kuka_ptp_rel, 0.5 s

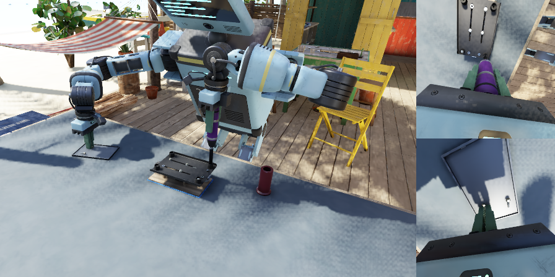R joints 99 64 -75 107 76 -89 120, 489 -367 16, 1 -6 -100, 98 21 0, 3. L joints 132 39 -81 117 105 -98 -10, 428 140 207, 0 -4 -100, -100 0 0, 33. Torso joints 331. Base. Camera 1107 476 566, -78 -40 -47, -47 88 4

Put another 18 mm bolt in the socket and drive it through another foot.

R: GRIP(0.2)
L: PTP_REL {A1 -0.11, A2 0.02, A3 -0.05, A4 0.07, A5 -0.12, A6 0.08, A7 0.02}
L: GRIP(0.3)
